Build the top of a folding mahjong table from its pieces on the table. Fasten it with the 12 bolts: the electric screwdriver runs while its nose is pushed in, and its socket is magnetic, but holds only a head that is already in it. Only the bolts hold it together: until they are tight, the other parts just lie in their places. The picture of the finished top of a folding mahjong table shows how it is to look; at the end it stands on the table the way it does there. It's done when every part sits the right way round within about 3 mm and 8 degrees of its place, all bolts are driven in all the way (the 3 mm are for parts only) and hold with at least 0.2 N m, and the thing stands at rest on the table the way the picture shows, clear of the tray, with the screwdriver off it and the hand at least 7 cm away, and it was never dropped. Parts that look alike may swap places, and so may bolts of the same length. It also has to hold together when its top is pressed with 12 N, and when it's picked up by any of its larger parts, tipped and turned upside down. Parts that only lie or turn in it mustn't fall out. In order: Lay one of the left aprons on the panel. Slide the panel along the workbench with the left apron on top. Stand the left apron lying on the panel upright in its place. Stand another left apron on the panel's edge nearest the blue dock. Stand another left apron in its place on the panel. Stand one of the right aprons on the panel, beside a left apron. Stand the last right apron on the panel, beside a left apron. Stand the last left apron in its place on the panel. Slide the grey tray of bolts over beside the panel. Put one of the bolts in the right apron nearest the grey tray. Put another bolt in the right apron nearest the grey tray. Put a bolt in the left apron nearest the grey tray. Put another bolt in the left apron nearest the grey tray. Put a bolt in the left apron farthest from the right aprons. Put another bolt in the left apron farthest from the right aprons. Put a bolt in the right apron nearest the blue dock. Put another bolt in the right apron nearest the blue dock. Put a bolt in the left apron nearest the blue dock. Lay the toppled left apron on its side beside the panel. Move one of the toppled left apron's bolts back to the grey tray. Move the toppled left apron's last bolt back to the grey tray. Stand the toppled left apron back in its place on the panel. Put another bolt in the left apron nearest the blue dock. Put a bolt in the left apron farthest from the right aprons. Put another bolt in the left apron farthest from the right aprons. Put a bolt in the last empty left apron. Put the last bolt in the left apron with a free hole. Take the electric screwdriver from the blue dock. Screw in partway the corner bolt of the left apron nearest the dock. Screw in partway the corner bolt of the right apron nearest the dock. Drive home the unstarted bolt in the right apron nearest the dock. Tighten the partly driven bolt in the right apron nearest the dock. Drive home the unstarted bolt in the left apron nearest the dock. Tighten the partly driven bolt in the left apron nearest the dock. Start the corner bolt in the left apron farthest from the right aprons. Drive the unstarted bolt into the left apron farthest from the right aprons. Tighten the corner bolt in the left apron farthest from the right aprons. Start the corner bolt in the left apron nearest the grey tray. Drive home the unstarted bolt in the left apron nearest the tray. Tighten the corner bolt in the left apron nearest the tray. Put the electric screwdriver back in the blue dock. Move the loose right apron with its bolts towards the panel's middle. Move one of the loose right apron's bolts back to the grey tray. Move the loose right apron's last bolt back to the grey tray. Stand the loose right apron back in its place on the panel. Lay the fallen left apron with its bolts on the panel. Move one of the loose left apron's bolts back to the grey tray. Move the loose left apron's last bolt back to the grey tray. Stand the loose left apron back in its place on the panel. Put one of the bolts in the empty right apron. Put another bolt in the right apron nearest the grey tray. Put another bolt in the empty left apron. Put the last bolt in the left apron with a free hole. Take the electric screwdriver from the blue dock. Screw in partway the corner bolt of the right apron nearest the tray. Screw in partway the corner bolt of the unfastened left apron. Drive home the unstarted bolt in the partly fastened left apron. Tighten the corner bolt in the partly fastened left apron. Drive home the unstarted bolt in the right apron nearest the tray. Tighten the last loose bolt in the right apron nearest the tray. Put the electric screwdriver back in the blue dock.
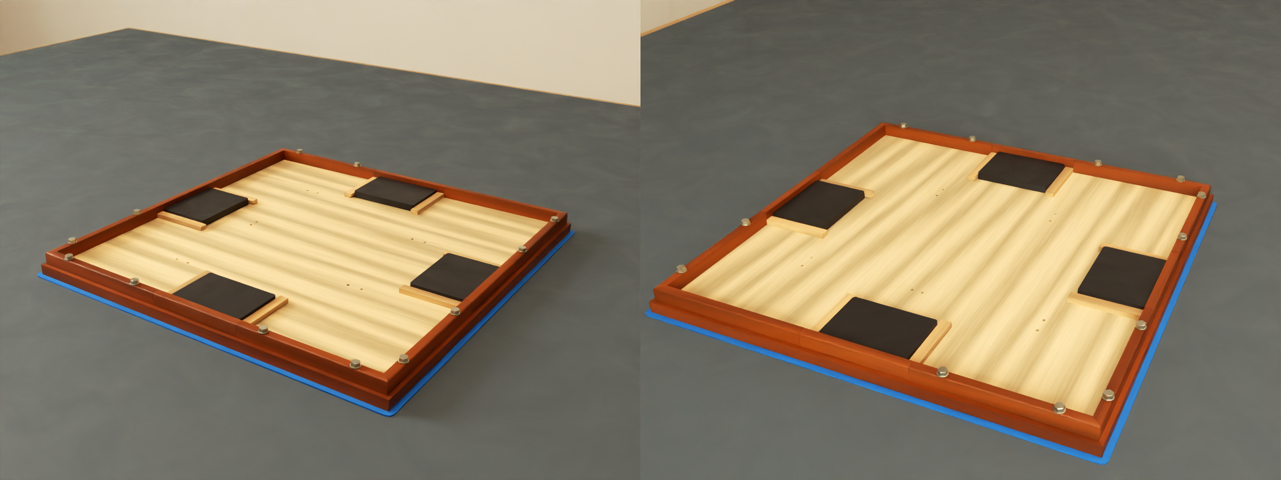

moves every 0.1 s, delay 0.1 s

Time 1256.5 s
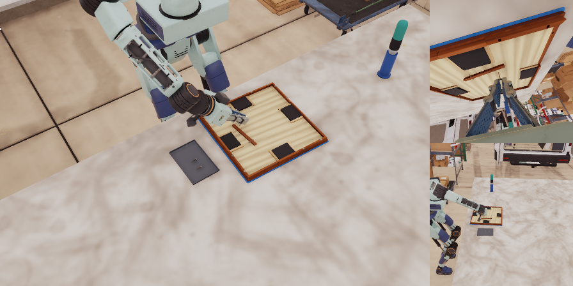C551 R520763487560571538447500585006e423664508

R502497501
R502497501
R502497501
R502497501
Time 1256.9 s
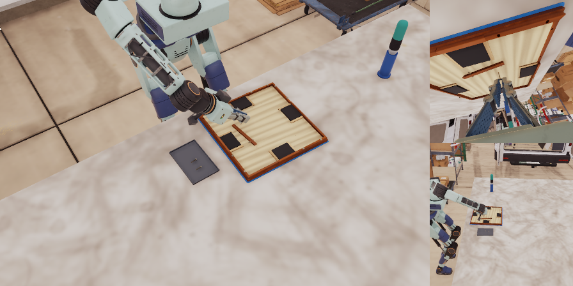C551 R521762488560571537447500585006e424662508

R502498501
R501499501
hold
R500500500500500499500
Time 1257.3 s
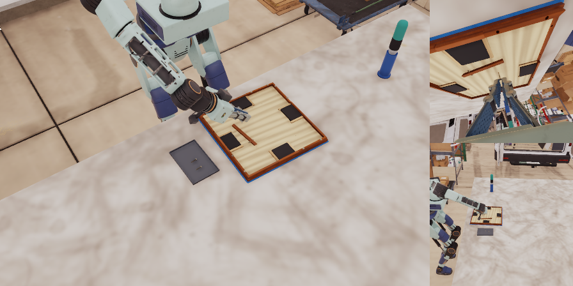C551 R522761488560571537447500585006e424662508

R500500500
hold
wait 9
R500498500
R500495500
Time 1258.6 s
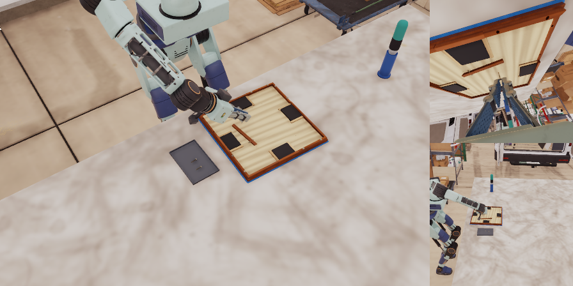C551 R522761488561570537447500585006e423663508

R498492499500500501500
R496490498499500502500
R490491494497499505500e502485505
R483493489495499508500
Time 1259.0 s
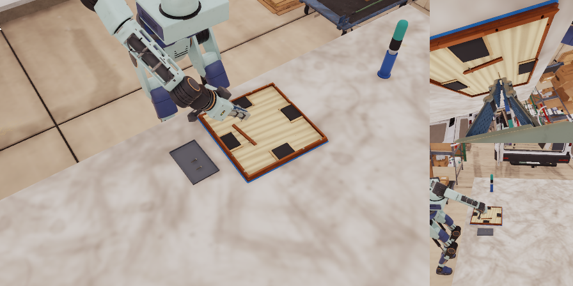C551 R520758487559572537447500585006e424658510

R476497484494499511500
R472500482493499513500
R471501480492499514500
R470501480491499515500
